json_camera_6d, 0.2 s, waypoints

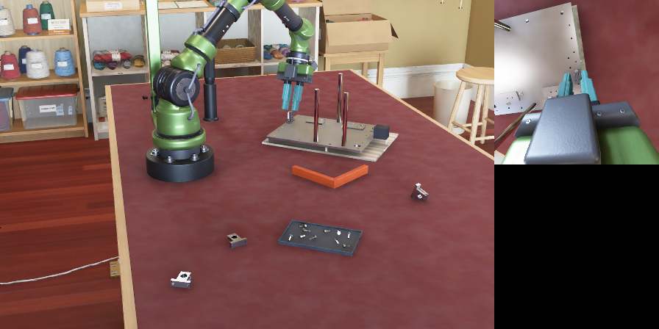R 126 -170 1895, -14 99 6, -89 -16 42, 20. Camera 617, -1 -93 -37
{"arm": {"position": [0.126, -0.170, 1.895], "rotation": [-0.426, -0.003, -0.905, -0.893, -0.157, 0.422], "gripper": 0.020}}

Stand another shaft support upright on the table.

{"arm": {"position": [0.120, -0.187, 1.878], "rotation": [-0.431, -0.005, -0.902, -0.885, -0.195, 0.423], "gripper": 0.038}}
